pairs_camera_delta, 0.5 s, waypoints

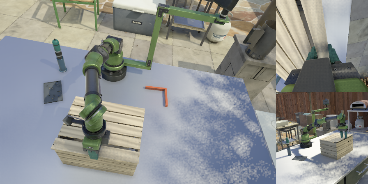R -148 202 632, -13 69 71, -12 70 -70, 41. Camera 840, 12 -62 -77

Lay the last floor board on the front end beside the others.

position x=-1 y=+4 z=+6 rotation rx=+0.0 ry=+0.3 rz=+0.4 grip=-10
